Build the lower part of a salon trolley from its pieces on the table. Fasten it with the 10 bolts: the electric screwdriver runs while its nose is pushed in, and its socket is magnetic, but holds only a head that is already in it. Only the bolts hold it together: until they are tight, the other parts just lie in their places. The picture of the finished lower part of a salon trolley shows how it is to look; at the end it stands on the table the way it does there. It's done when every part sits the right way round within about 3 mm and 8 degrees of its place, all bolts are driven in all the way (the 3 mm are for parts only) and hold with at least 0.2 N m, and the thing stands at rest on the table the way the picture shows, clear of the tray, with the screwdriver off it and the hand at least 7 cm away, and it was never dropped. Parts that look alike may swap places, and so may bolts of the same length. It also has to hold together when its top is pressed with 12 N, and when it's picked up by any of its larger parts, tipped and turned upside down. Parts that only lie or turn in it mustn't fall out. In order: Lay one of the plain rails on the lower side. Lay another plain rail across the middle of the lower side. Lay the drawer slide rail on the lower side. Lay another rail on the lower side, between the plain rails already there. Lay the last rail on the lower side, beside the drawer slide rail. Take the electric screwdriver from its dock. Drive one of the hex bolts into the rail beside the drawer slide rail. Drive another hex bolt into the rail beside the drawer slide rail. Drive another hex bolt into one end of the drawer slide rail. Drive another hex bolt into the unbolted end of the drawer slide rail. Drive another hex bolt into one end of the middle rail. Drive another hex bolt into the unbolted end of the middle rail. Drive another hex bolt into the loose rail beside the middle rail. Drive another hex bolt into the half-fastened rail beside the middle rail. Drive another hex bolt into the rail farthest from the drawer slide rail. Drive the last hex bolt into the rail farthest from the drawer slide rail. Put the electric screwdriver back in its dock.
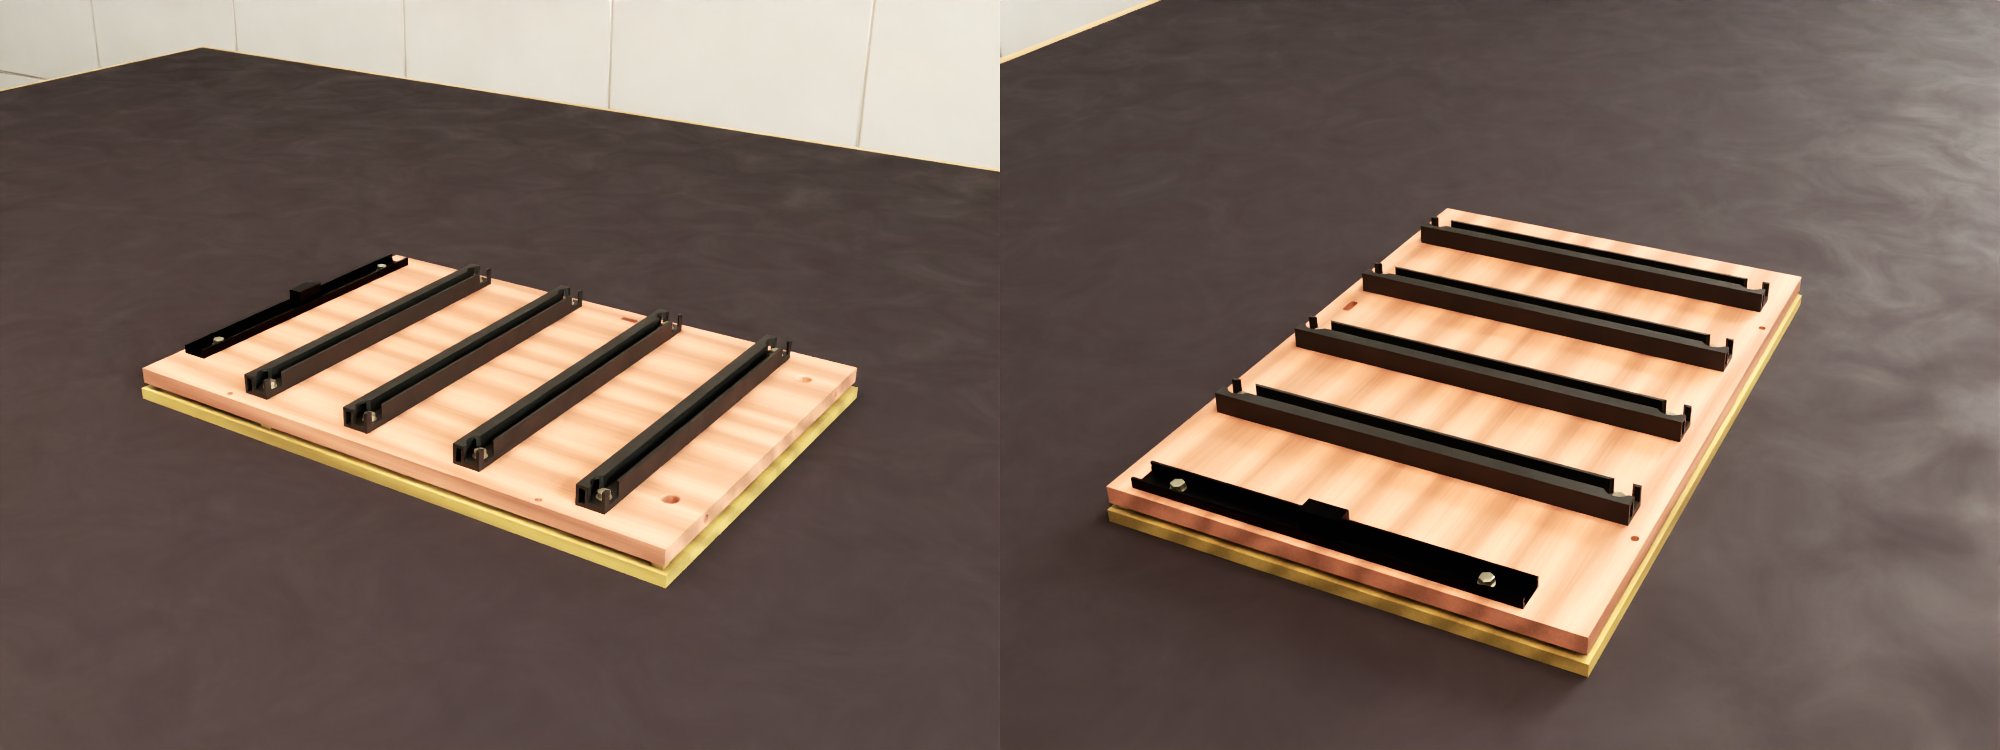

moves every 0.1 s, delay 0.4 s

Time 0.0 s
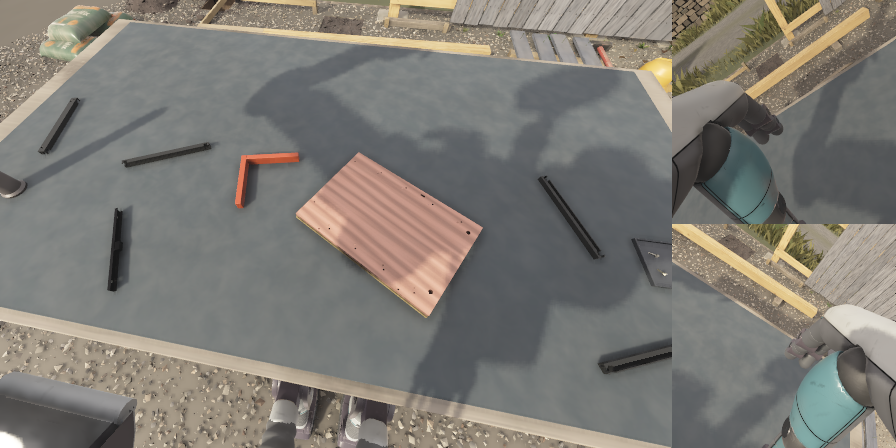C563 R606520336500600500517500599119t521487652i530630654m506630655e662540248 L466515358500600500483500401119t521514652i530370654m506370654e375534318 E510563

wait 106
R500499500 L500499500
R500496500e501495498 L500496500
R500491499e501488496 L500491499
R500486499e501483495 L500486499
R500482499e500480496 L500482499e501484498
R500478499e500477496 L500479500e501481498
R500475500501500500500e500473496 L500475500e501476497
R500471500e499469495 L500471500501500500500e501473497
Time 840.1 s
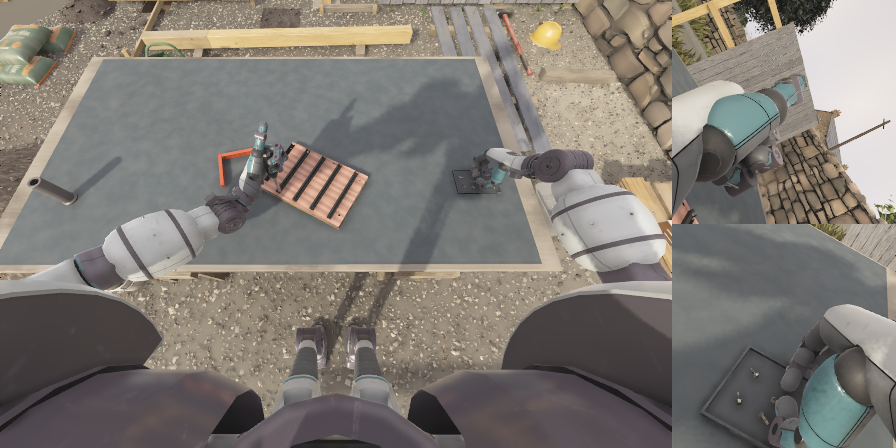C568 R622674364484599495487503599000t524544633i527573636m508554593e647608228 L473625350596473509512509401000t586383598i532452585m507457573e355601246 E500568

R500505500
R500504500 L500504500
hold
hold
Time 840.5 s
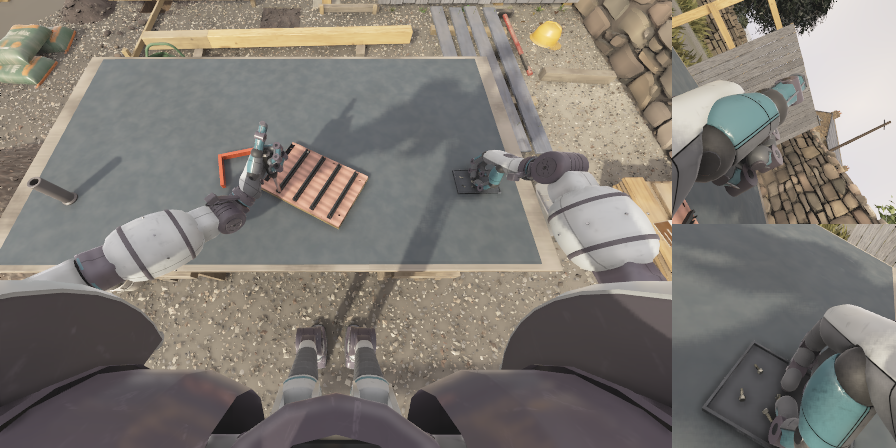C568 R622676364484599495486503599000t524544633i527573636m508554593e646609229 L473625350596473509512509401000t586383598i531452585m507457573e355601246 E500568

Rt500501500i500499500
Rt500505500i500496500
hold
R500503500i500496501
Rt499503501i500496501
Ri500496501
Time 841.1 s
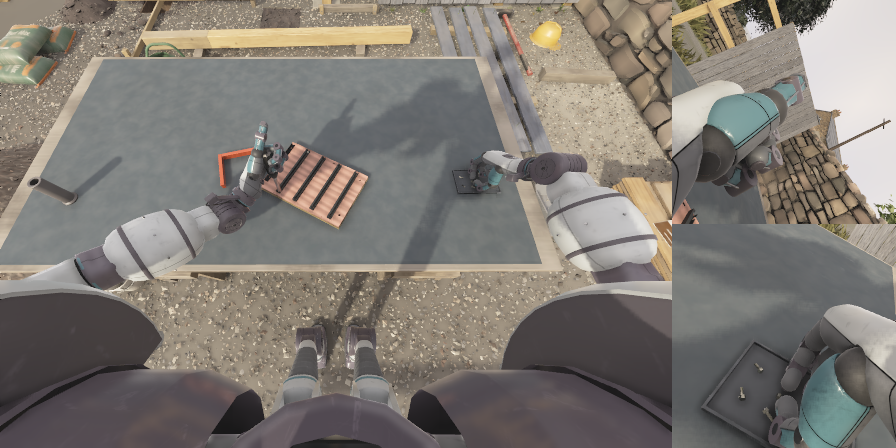C568 R622677364484599495486502599000t524544633i527572635m508554593e646609229 L474625350596473509512509401000t586383598i531452585m507457573e355601246 E500568

Rt500499500i500500501
Rt500501499i500498499m500500499
Rt501504498i501496498m501499496
hold
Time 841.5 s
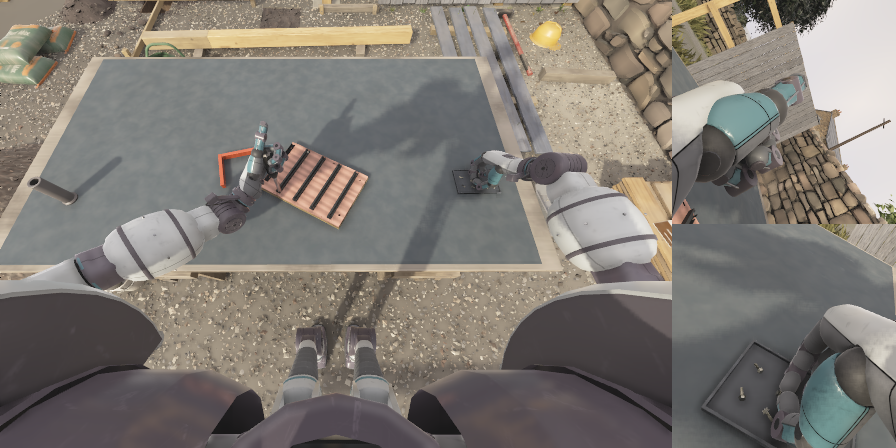C568 R622676364484599496486502599000t524549633i528567636m508554593e646609229 L474625350596473509512509401000t586383598i531452585m507457573e355601246 E500568

Rm500500496
Rt500503499m500500496
Rm500500496
Rm500500496
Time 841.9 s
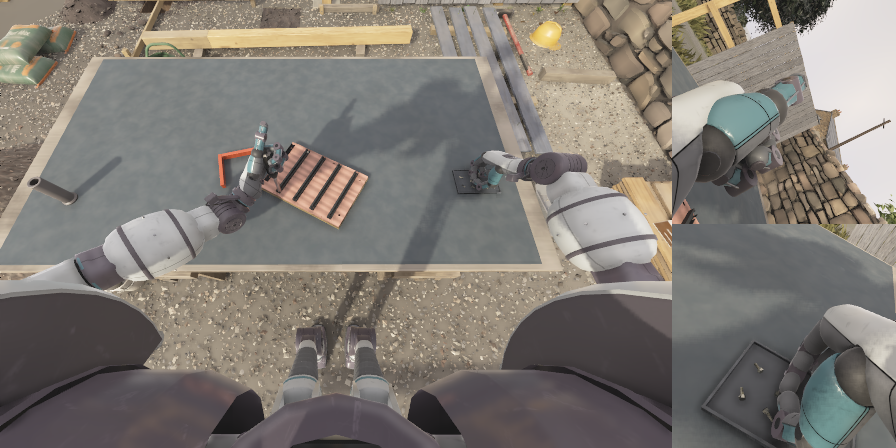C568 R622677364484599495486502599000t524550632i528566635m509554589e646609229 L474625350596473509512509401000t586383598i531452585m507457573e355601246 E500568

hold
Rm500501498
hold
Rm500501499
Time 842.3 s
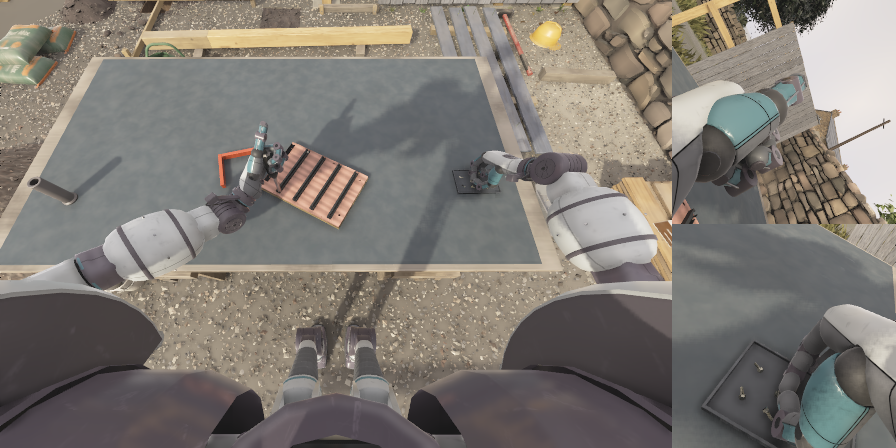C568 R622677364484599495486502599000t524550632i528566635m509554585e646609229 L474625350596473509512509401000t586383598i531452585m507457573e355601246 E500568

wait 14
Ri500498499
hold
hold
L500505500
R500503500
hold
hold
hold
hold
R500501499 L499504500
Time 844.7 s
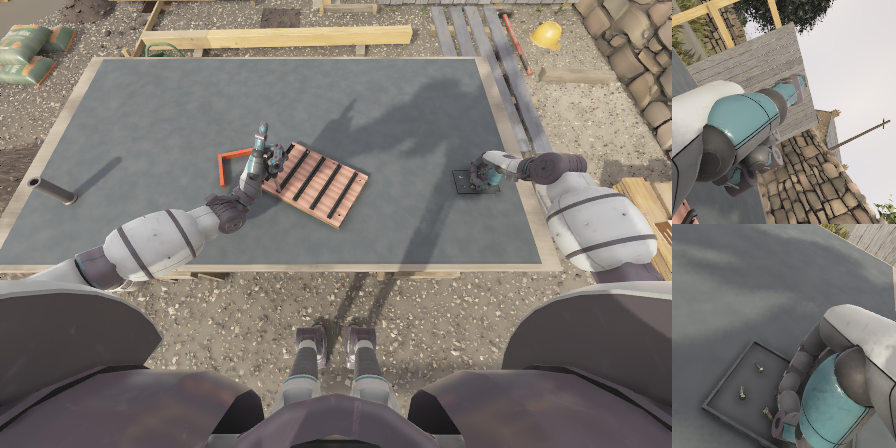C568 R622677364484599495486502599000t524550632i528566635m509555582e646609229 L474625350596473509512509401000t586383598i531452585m507457573e355601246 E500568

R500499499
R500496500t501502499
R500495501
hold
R499499500
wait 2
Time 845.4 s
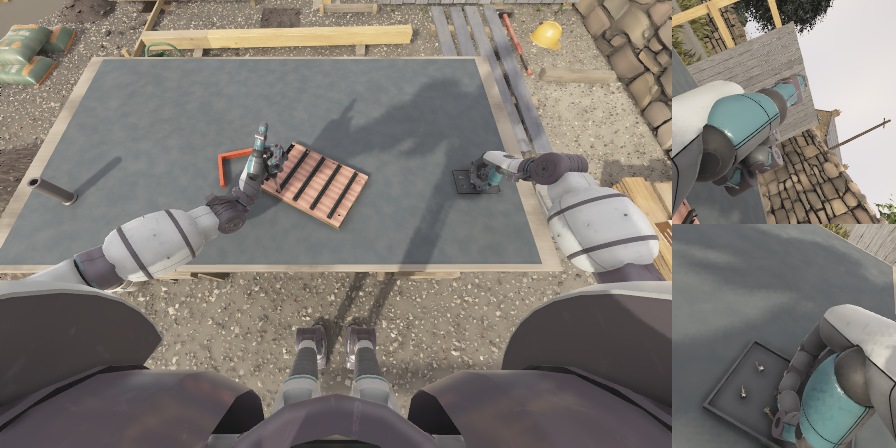C568 R622675364484599495486503599000t524550633i528566635m509555582e646608228 L473625350596473509512509401000t586383598i531452585m507457573e355601246 E500568

R500501500
hold
hold
hold
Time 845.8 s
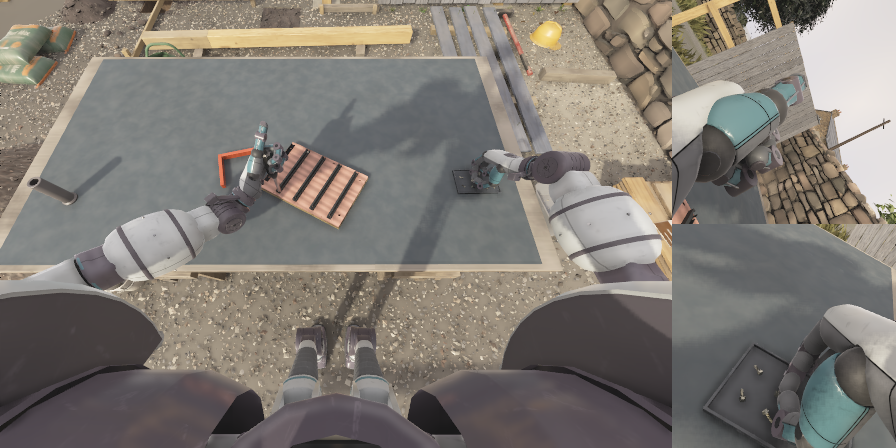C568 R622675364484599495486503599000t524550633i528566635m509555582e646608228 L473625350596473509512509401000t586383598i531452585m507457573e355601246 E500568

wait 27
R500500501 L499504500
R500499501 L498503500
R500498501 L498501500499499498500
R500497501 L498500501500497498500
R500497500 L498500502500496498500
R500497500 L499500502499495498500
R500497500 L499499502500496499500
R500497500 L499499501500497499500
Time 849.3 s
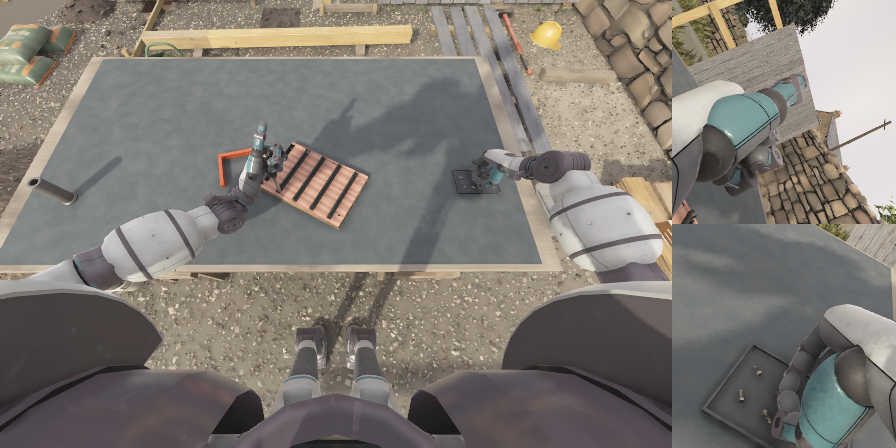C568 R622674364484599495486503599000t524550633i528566635m509555582e646608228 L473624351596473511514509401000t586383598i531452585m507458573e355602245 E500568

R500498500 L499499501500497499500
R500498500 L501499501500496500500
R500497499 L502499501500496500500
R500496499 L502498502500497501500
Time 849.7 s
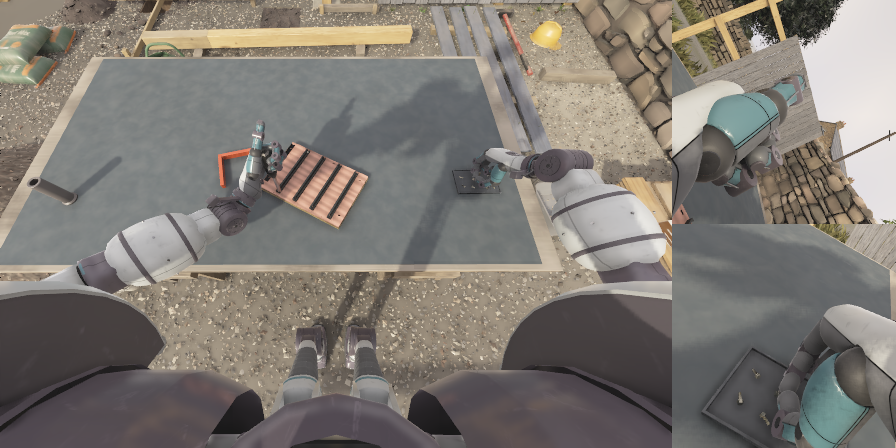C568 R622673364484599495486503599000t524550633i528566635m509555582e647607228 L473624351595472516519508402000t586383598i531453585m507458573e356604242 E500568

R500498499
L499499501499501501500
L499500499499502501500
L500499498500502501500
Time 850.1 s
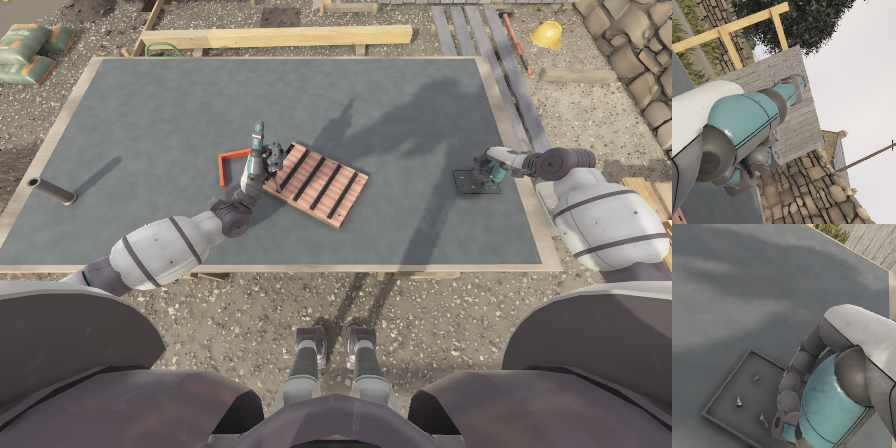C568 R622671363484599495486503599000t524550633i528566635m509555582e647607228 L473624352594471520523508403000t586383598i531453584m507458572e358606240 E500568

hold
L500500499500501501500
hold
hold
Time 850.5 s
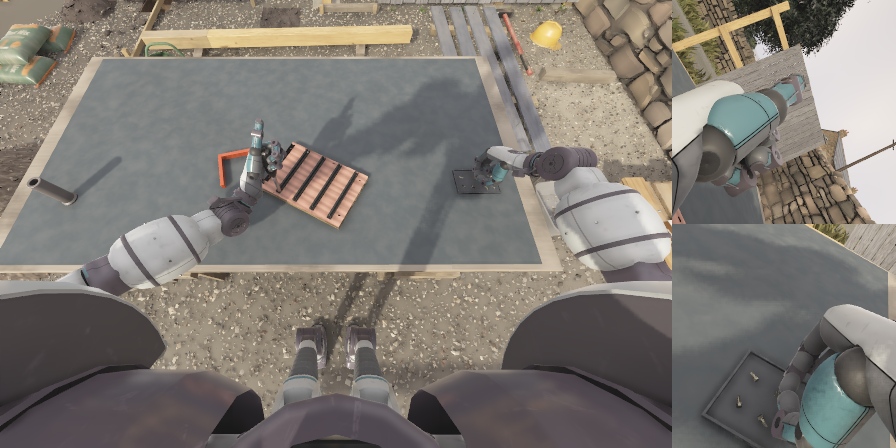C568 R622671363484599495486503599000t524550633i528566635m509555582e648607228 L473623352594471519522508403000t586383598i531453584m507458572e357605241 E500568

L500500500
hold
hold
hold
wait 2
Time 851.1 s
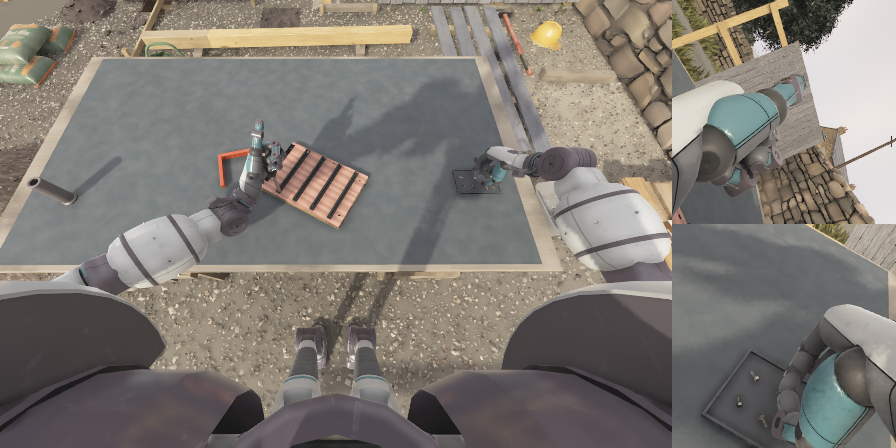C568 R622671363484599495486503599000t524550633i528566635m509555582e648607228 L473623352594471518521508403000t586383598i531453584m507458572e357605241 E500568

hold
hold
hold
hold
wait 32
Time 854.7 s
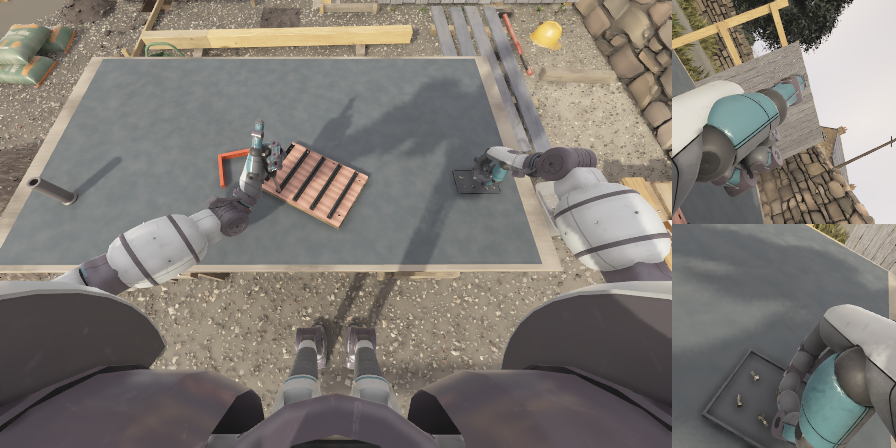C568 R622671363484599495486503599000t524550633i528566635m509555582e648607228 L473623352594471518521508403000t586383598i531453584m507458572e357605241 E500568

hold
hold
Rt500503499
hold
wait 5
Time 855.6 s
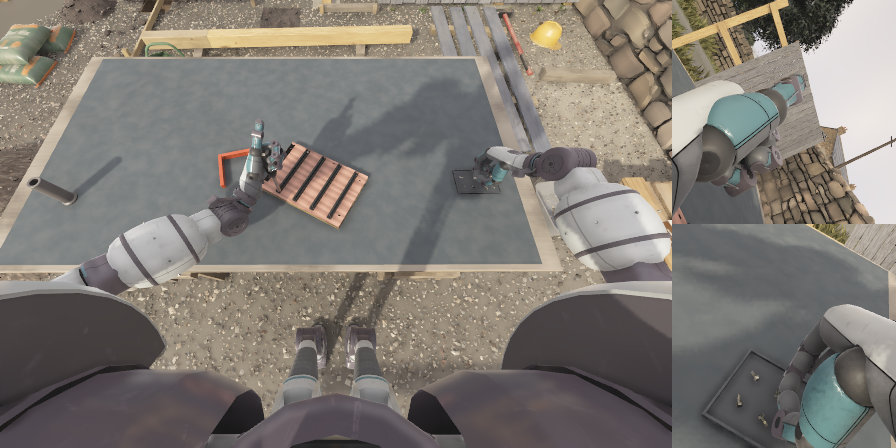C568 R622671363484599495486503599000t524550633i528566635m509555582e648607228 L473623352594471518521508403000t586383598i531453584m507458572e357605241 E500568

hold
hold
hold
hold
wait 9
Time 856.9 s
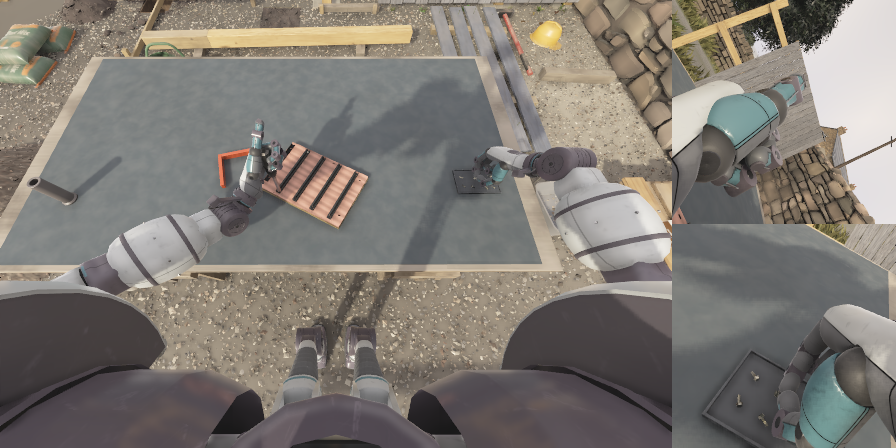C568 R622671363484599495486503599000t524550633i528566635m509555582e648607228 L473623352594471518521508403000t586383598i531453584m507458572e357605241 E500568

hold
hold
hold
hold
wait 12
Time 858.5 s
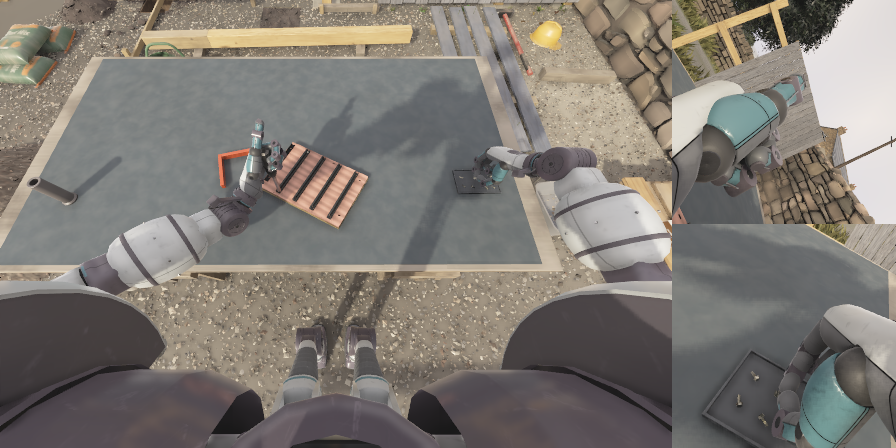C568 R622671363484599495486503599000t524550633i528566635m509555582e648607228 L473623352594471518521508403000t586383598i531453584m507458572e357605241 E500568

hold
hold
hold
hold
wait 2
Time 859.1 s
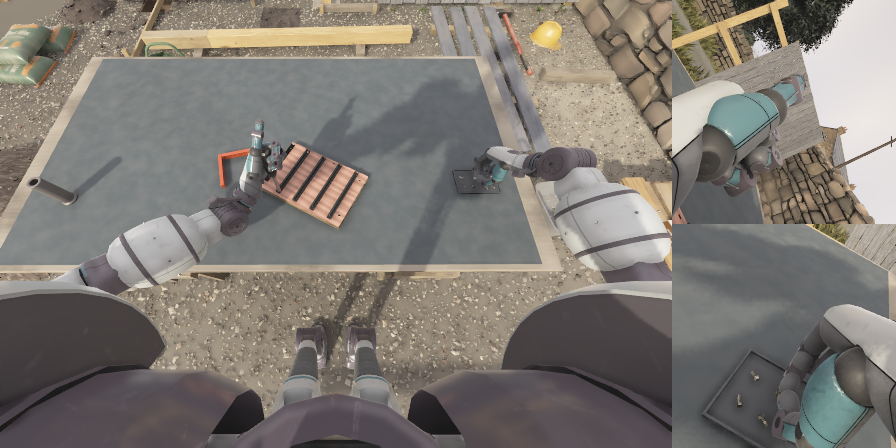C568 R622671363484599495486503599000t524550633i528566635m509555582e648607228 L473623352594471518521508402000t586383598i531453584m507458572e357605241 E500568

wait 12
L500499500
R500496500 L500495500
R500491500500500501500 L501490501
R497486501499500502500 L504483504500501500500
R491482502497499503500 L508477507500502499500
R481480508495499506500 L516471514500504497500
R472480514492499509500 L523470520499505496500
R463483518489499513500 L528470525499507495500
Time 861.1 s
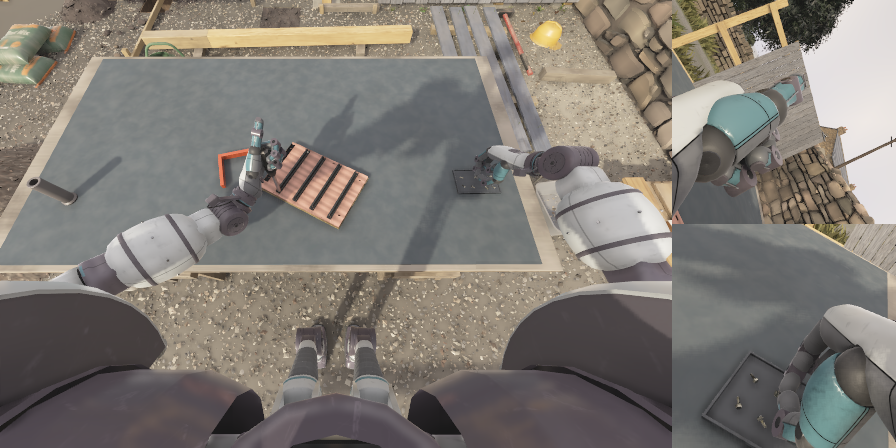C568 R622669363483598495486503599000t524550633i528566635m509555582e648606228 L473621352594471518521508402000t586383598i531453584m507458572e356604241 E500568

R458484520488499515500 L531470528498508495500
R456486520487499515500 L534468528498508495500
R456486520487499515500 L536466527499508495500
R457487520488498515500 L535466529499508495500
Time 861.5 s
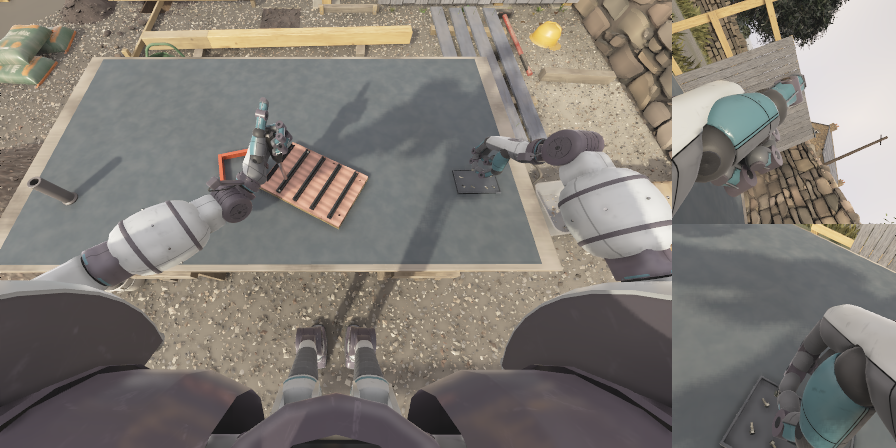C568 R612660367473595486485510598000t524550633i528566635m509555582e647606239 L481608359593465512515506401000t586383598i531453584m507458572e360606251 E500568

R457489520488498515500 L534467531498507495500
R454491519488499515500 L533468530499507494500
R452492518488499515500 L533468528499508494500
R454492518488499515500 L532467529499508495500
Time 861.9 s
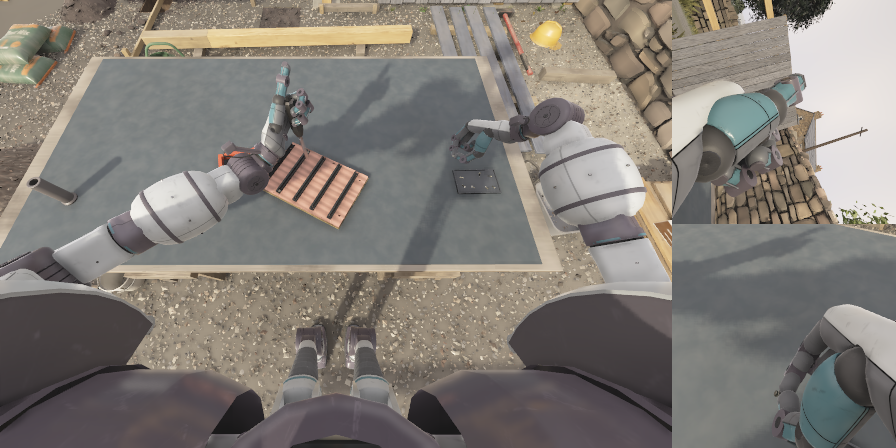C568 R592654374454583468479525595000t524550633i528566635m509555582e638611257 L495594370590457501503504400000t586383598i531453584m507458572e369607270 E500568

R456491519488499515500 L532465531498507495500
R457493519488499515500 L534467530498507495500
R457496519488499514500 L535470528498507495500
R461497517489500513500 L531473523499507495500
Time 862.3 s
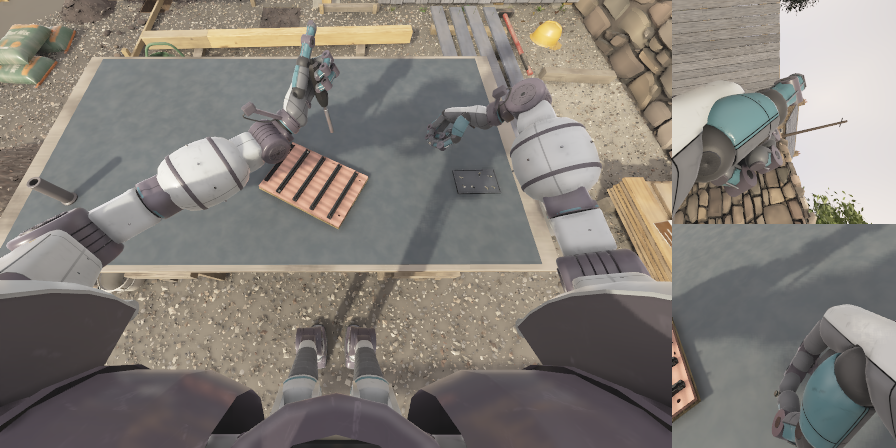C568 R572649382438563453470536588000t524550633i528566635m509555582e625615273 L509580382585448491491503400000t586383598i531453584m507458572e380604289 E500568

R466498514491500511500 L525476518499506496500
R476499508494500507500 L516482512499503498500
R485498505497500504500 L509489507499502499500
R494499501 L503495503
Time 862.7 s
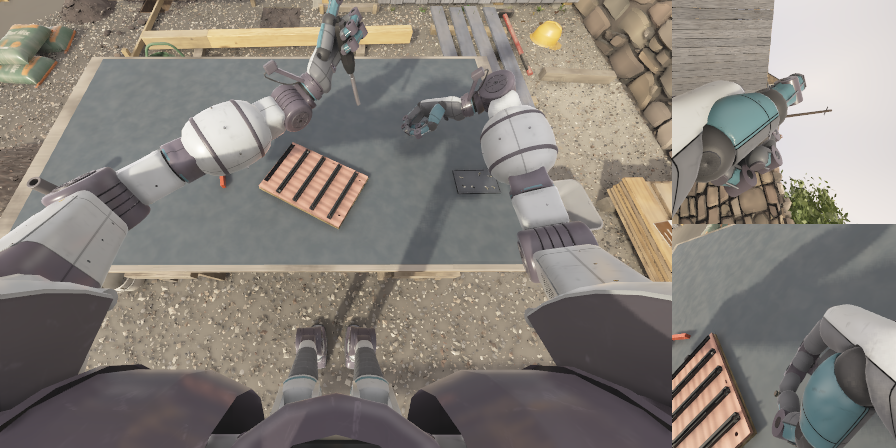C568 R553646389428539443460544580000t524550633i528566635m509555582e610617287 L523567394578440483480502402000t586383598i531453584m507458572e393598306 E500568

hold
hold
R500500500500500500500
hold
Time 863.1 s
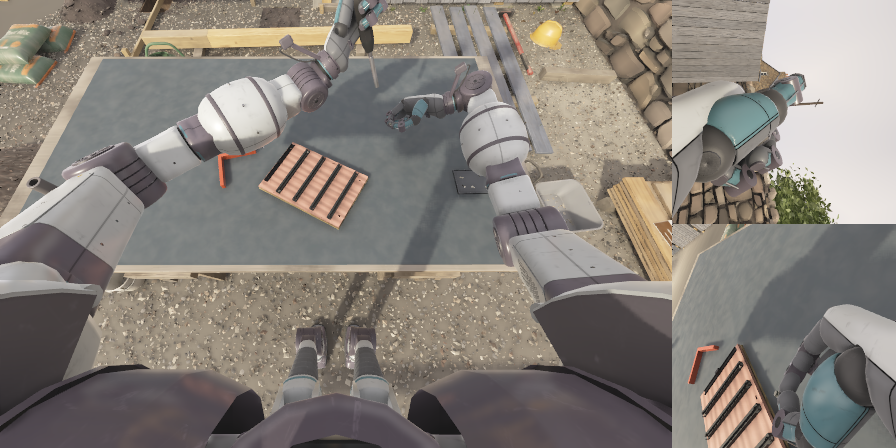C568 R544645392425527440455546576000t524550633i528566635m509555582e604617292 L529561399574437479475502403000t586383598i531453584m507458572e398595311 E500568

hold
hold
hold
L500499499501500500500
hold
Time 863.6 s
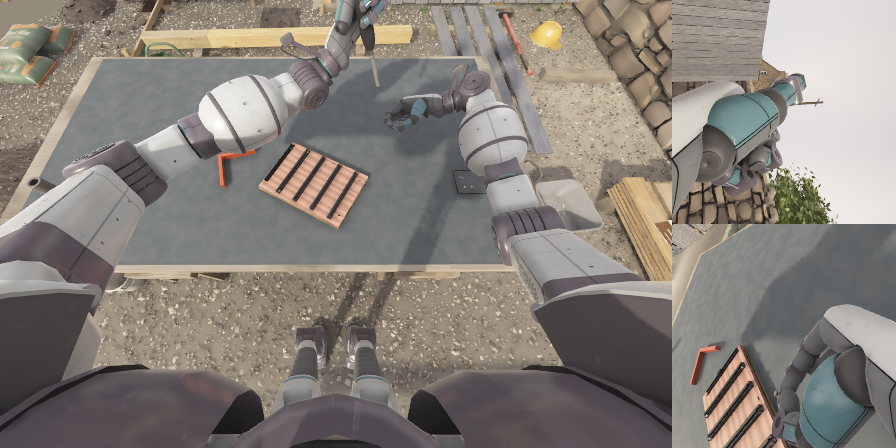C568 R543644393425527440455546576000t524550633i528566635m509555582e604617292 L529560399574437479475502403000t586383598i531453584m507458572e398595312 E500568

hold
hold
hold
hold
Rt501503498
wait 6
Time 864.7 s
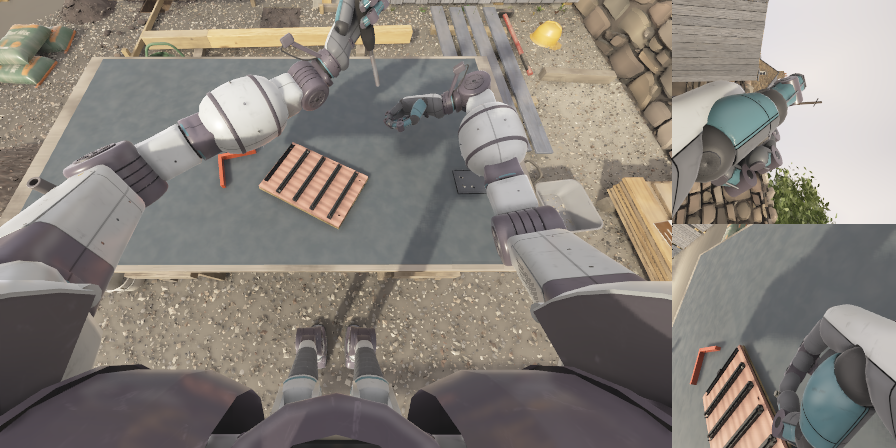C568 R543644393425527440455546576000t524550633i528566635m509555582e604617292 L529560399574436479475503403000t586383598i531453584m507458572e398595312 E500568

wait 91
Ri500498500
hold
hold
hold
hold
L501501500
L502505498501502500500
L504512496502505499500
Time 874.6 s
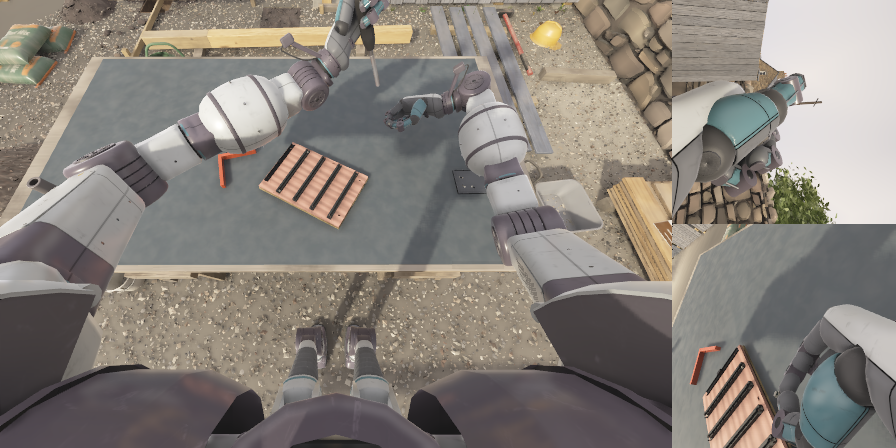C568 R543644393425527440455546576000t524550633i528565635m509555582e604617292 L529560399574436479475503403000t586383598i531453584m507458572e398595312 E500568

L507522494503508499500
L510530491504511498500
L511535488506514497500
L511536487506515498500
L511533489505512498500e526498511
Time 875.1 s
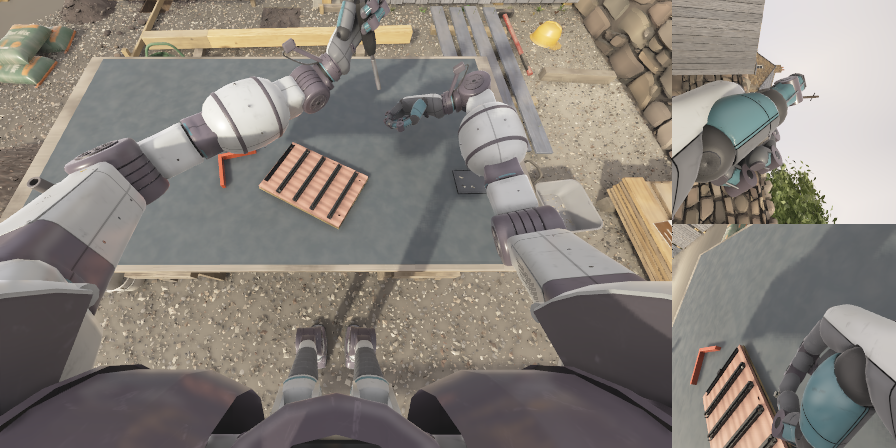C568 R544644393425527440455546576000t524550633i528565635m509555582e604617292 L530566397572436473468505405000t586383598i531453584m507458572e400594314 E500568

R500499500 L510527491504509499500
L509520493
L506515496501502500500
L504509497
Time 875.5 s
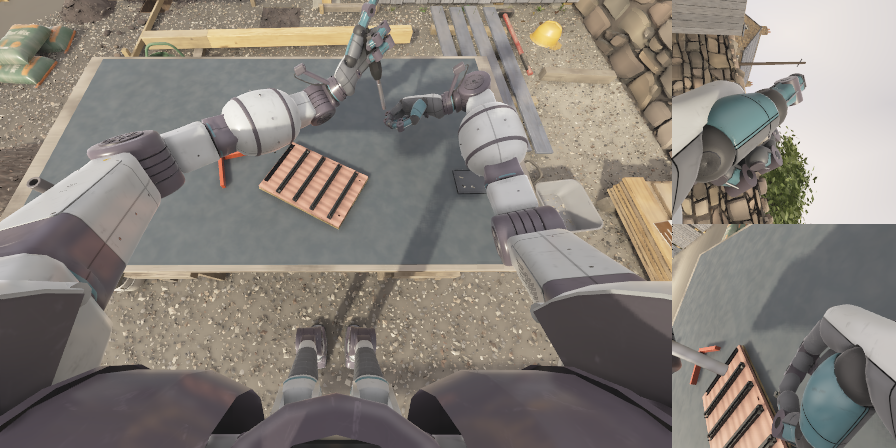C568 R543645393425527440455546576000t524550633i528565635m509555582e604617292 L534579392563436457453512413000t586383598i531453584m507458572e407593318 E500568

L502504499
hold
hold
hold
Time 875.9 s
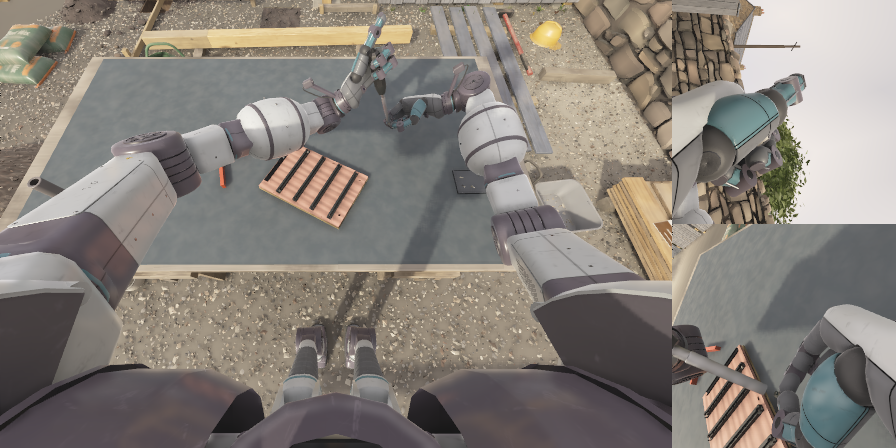C568 R543645393425527440455546576000t524550633i528565635m509555582e604617292 L537587390560436452448515416000t586383598i531453584m507458572e415595320 E500568

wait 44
L501501500
L503502500500498501500
L503502499
L502501499500499500500
R500499500
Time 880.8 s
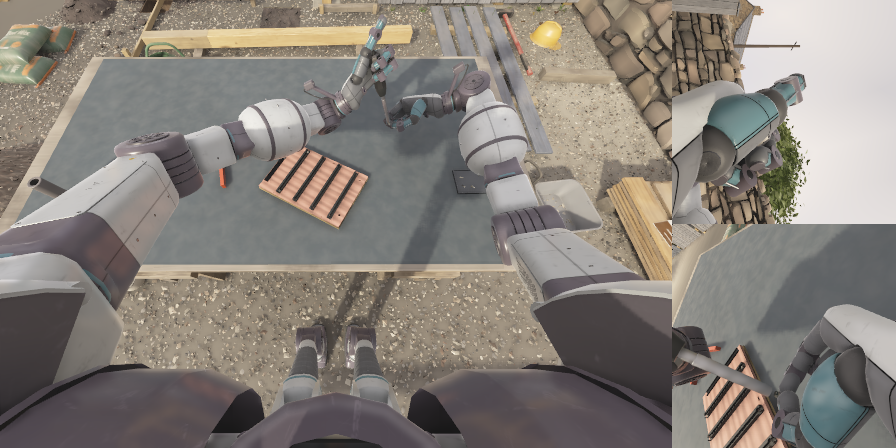C568 R544645393425527440455546576000t524550633i528565635m509555582e604617292 L537588390560436452448515416000t586383598i531453584m507458572e416596320 E500568

L501501500
L500501500
L500501499
hold
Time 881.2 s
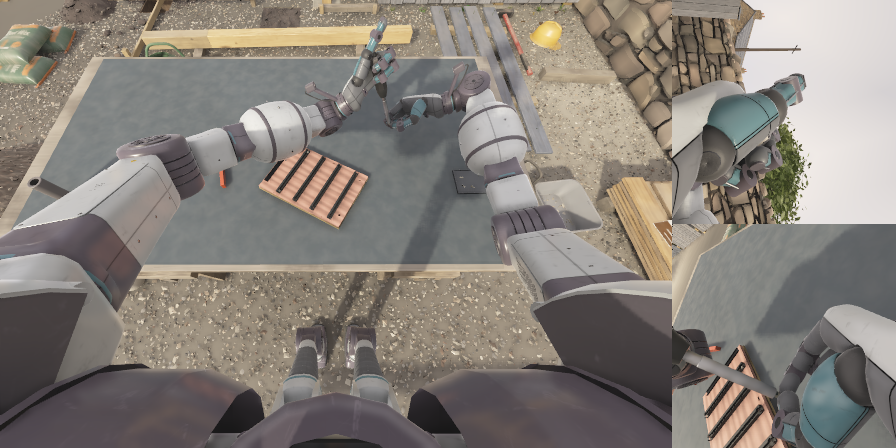C568 R544645393425527440455546576000t524550633i528565635m509555582e604617292 L538589390561436453450515415000t586383598i531453584m507458572e416597319 E500568

L501500499
L502501499
hold
hold
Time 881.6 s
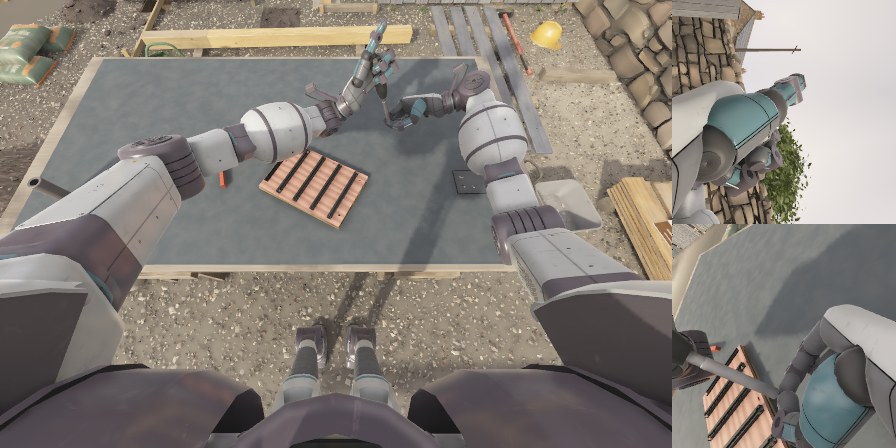C568 R544645393425527440455546576000t524550633i528565635m509555582e604617292 L538590390561436453450515415000t586383598i531453584m507458572e417597319 E500568

R500500500 L500500500
hold
L500499500
L499497500
L499495500
L499494500
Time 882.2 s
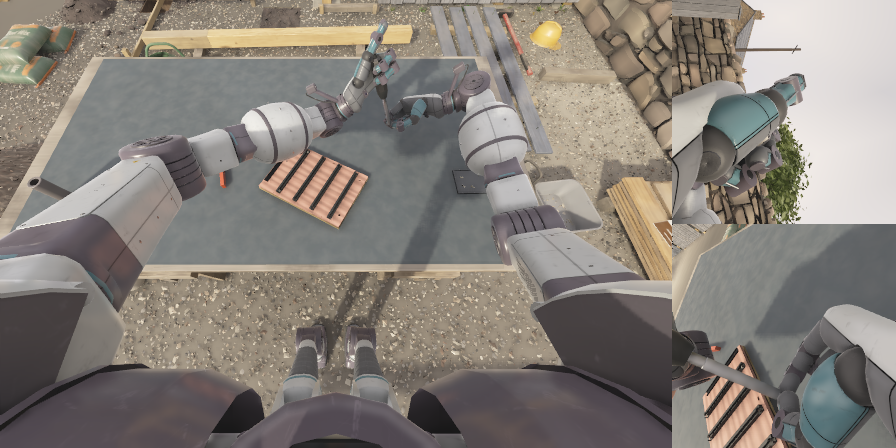C568 R544645393425527440455546576000t524550633i528566636m509555582e604617292 L539590390561436453450515415000t586383598i531453584m507458572e417597319 E500568

L498493500
R500500500 L498493500
Rt500503499i501497498 L498493500
Rm500500499
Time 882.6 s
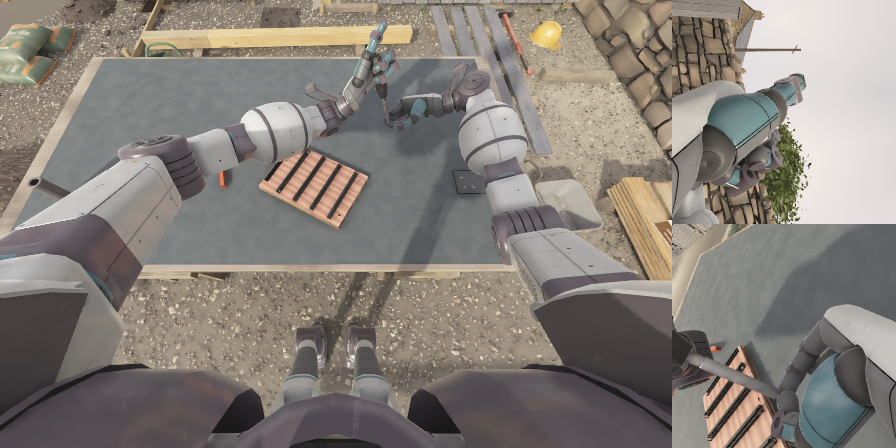C568 R544644393425527440455546577000t525550633i528565635m509555582e604617292 L538589390561436453450515415000t586383598i531453584m507458572e416597319 E500568

Ri501497498m500500498 L499498500
Rm500500497
L500499500
Rm500501499
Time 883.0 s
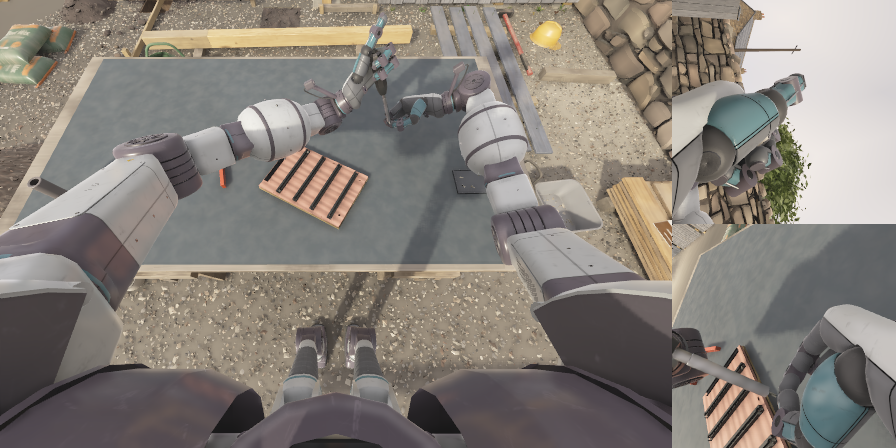C568 R544645393425527440455546576000t525551632i528565635m509555582e604617292 L538587390561436453450515415000t586383598i531453584m507458572e415596319 E500568

Rm500501499
hold
hold
hold
hold
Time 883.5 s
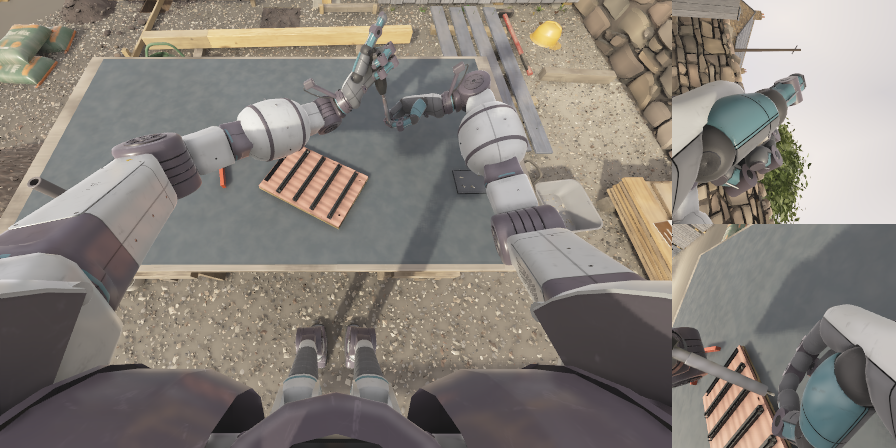C568 R544645393425527440455546576000t525551632i528565635m509556579e604617292 L538587390561436453450515415000t586383598i531453584m507458572e415596319 E500568

hold
hold
hold
hold
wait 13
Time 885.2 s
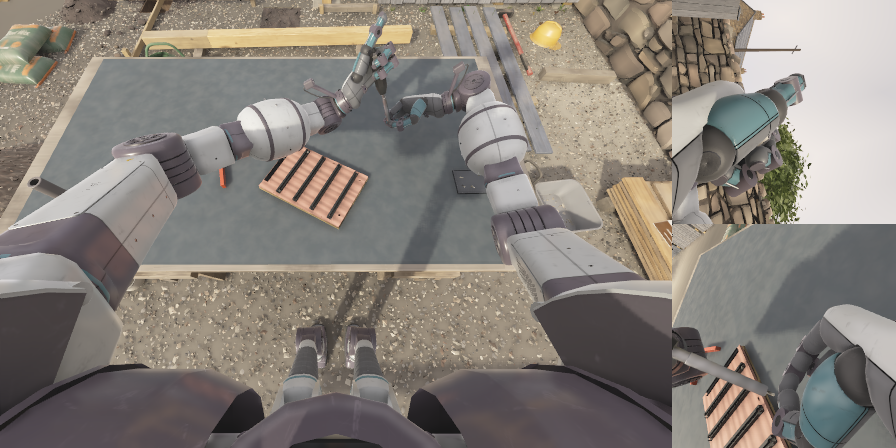C568 R544645393425527440455546576000t525551632i528565635m509556579e604617292 L538587390561436453450515415000t586383598i531453584m507458572e415596319 E500568

hold
hold
hold
hold
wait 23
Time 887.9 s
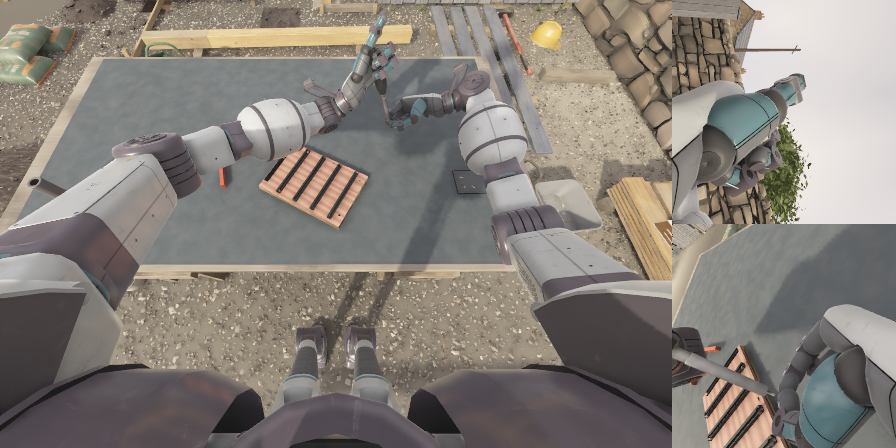C568 R544645393425527440455546576000t525551632i528565635m509556579e604617292 L538587390561436453450515415000t586383598i531453584m507458572e415596319 E500568

hold
hold
hold
hold
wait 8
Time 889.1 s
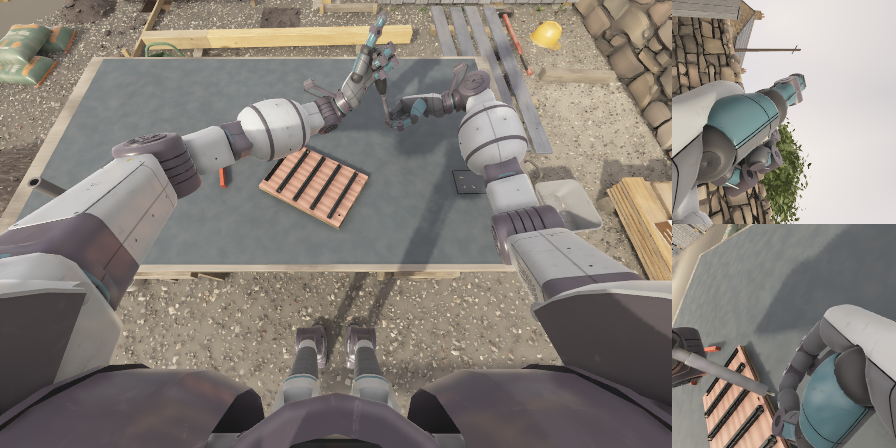C568 R544645393425527440455546576000t525551632i528565635m509556579e604617292 L538587390561436453450515415000t586383598i531453584m507458572e415596319 E500568

hold
hold
hold
hold
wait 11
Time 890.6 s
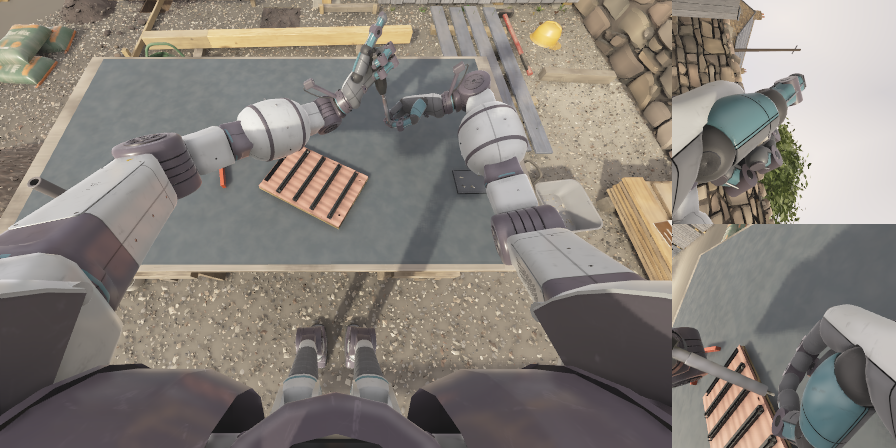C568 R544645393425527440455546576000t525551632i528565635m509556579e604617292 L538587390561436453450515415000t586383598i531453584m507458572e415596319 E500568

hold
hold
hold
hold
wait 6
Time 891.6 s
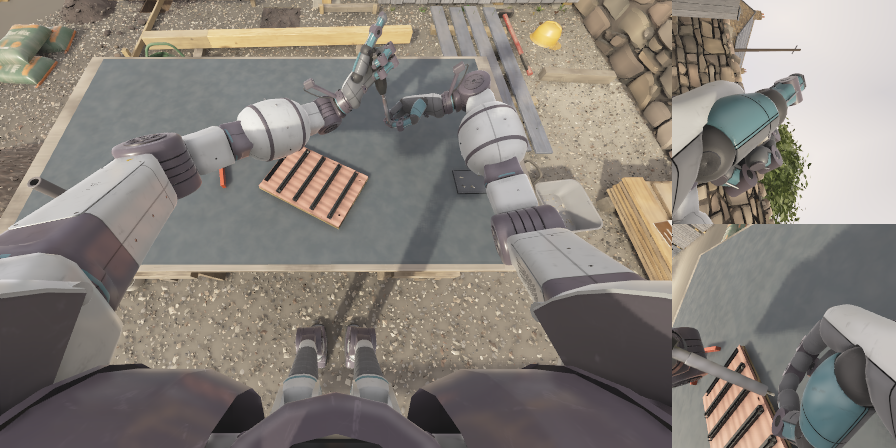C568 R544645393425527440455546576000t525551632i528565635m509556579e604617292 L538587390561436453450515415000t586383598i531453584m507458572e415596319 E500568

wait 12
R503499501 L498498499
R506498503 L495497499
R512496505t500501500i500499499m500499502 L488498497501499502500
R517494505501501498500t500497500i499504500m500498508 L480499493501498503500
R524494500502503494500t500493501i499507500m500500510 L470502488502497505500
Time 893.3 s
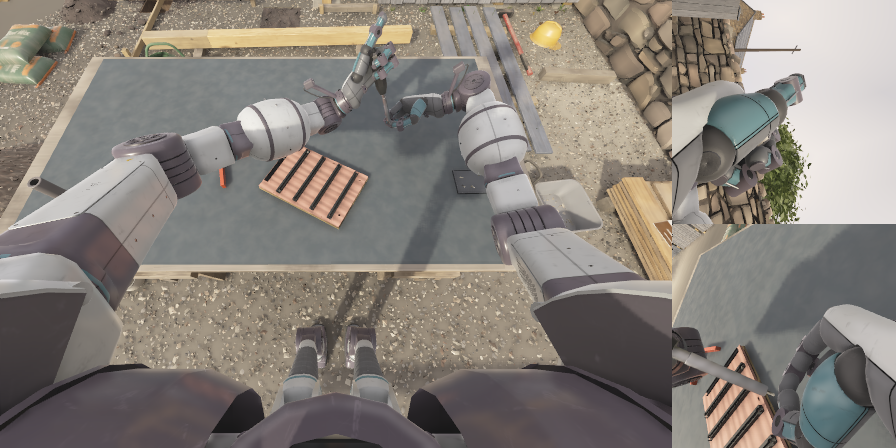C568 R544645393425527440455546576000t525551632i528565635m509556579e604617292 L538587390561436453450515415000t586383598i531453584m507458572e415596319 E500568

R530495494504504491500t500493501i499507500m500500511 L462505483502497506500
R535495486506506488500 L457508481502497506500
R537494480507507485500 L456509479503497506500e454489479
R539498475507507484500 L456508480503497506500
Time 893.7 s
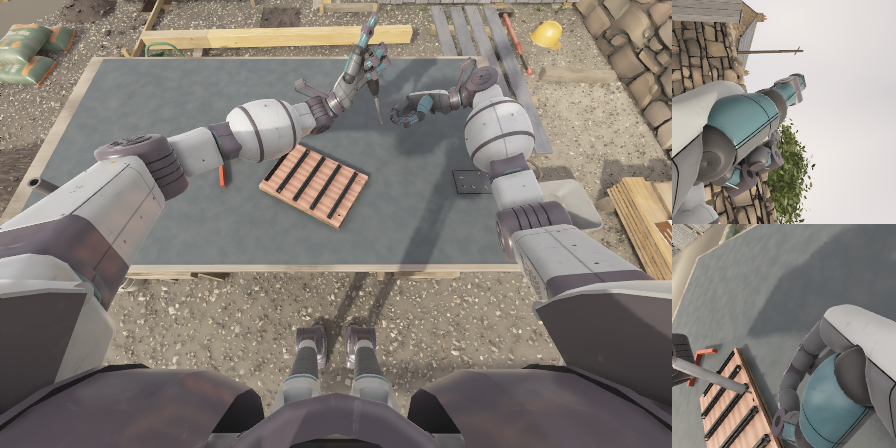C568 R549643395425529441457547577000t525550632i528567635m509554584e605615293 L531586388563438454451514414000t586383598i531453584m507458572e409595317 E500568

R540502475507507484500 L456508481503497506500
R540506475507508484500 L456510481502497506500
R538506475507507484500 L457510481502498506500
R539509474507507484500 L458510481503498506500
